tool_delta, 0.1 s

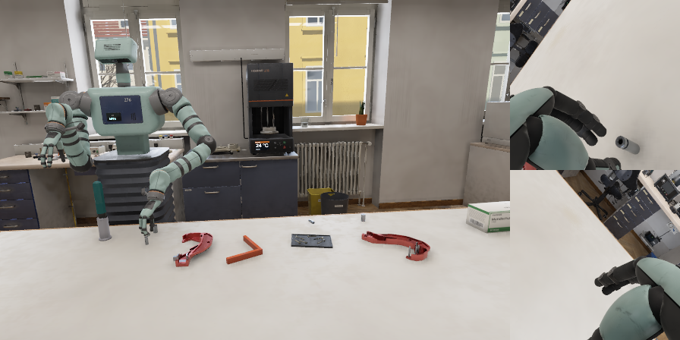R -746 195 1094, 0 100 0, 5 0 -100, 81, tips 13 -10 103, 18 89 104, 3 89 105. L -416 462 1055, 0 100 0, 21 0 98, 24, tips 13 -21 104, 18 -58 105, 3 -58 105. Base. Camera 515, -1 22 98, 100 3 0

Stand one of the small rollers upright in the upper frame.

R499500500 L510496514500500500501t500500500i500500500m500500500 B500500500
